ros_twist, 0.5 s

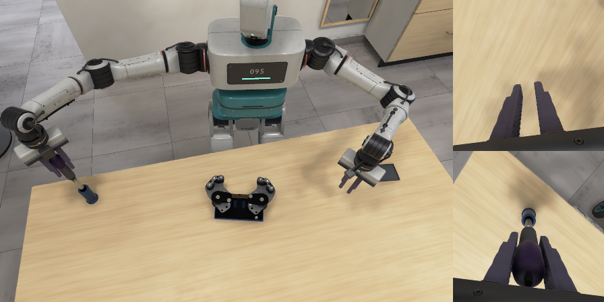R 413 -661 245, 0 0 -100, -65 76 0, 35. L 473 309 149, 0 0 -100, -71 -71 0, 20. Base. Camera 926 -127 1114, -54 1 -84, 4 100 -1

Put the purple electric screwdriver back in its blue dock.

right_twist: {linear: {x: -0.001, y: 0.000, z: -0.066}, angular: {x: 0.00, y: 0.00, z: 0.00}}
right_gripper: {position: 0.024}
left_twist: {linear: {x: 0.000, y: 0.000, z: 0.000}, angular: {x: 0.00, y: 0.00, z: 0.00}}
left_gripper: {position: 0.020}
cmd_vel: {linear: {x: 0.000, y: 0.000}, angular: {z: 0.000}}
